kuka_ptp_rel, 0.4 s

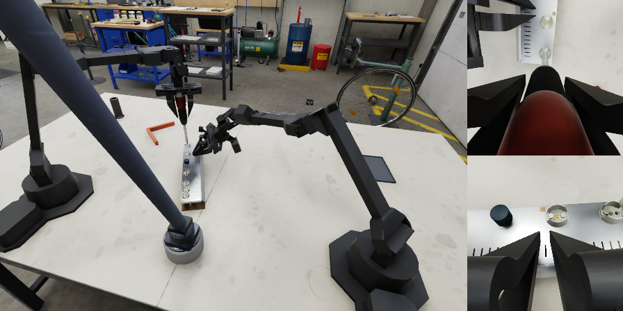R joints 53 47 62 48 56 98, 331 98 52, -27 65 -71, 92 38 0, 8. L joints 43 18 75 1 87 66, 383 158 177, -1 -2 -100, -39 92 -1, 35. Camera -310 -211 571, 77 20 -60, 26 -97 1

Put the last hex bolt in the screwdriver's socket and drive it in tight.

R: GRIP(8.2)
L: PTP_REL {A1 -0.06, A2 0.00, A3 0.54, A4 0.00, A5 -0.61, A6 0.00}
L: GRIP(23.5)
